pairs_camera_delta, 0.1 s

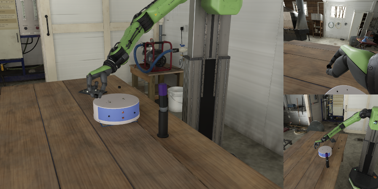R -187 1 1138, 1 96 -27, -92 -10 -37, 5, tips 16 33 124, 16 60 125, 7 45 66, -10 41 59. Base. Camera 508, -1 -95 -31

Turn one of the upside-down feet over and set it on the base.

position x=+5 y=+7 z=+36 rotation rx=-2.8 ry=-0.7 rz=-6.7 grip=-5 thumb thumb_x=+1 thumb_y=+4 thumb_z=-2 index index_x=+0 index_y=-4 index_z=-1 middle middle_x=+0 middle_y=+0 middle_z=+0 ring ring_x=+0 ring_y=+0 ring_z=+0 | base forward=+0 left=+0 turn_left=+0.0
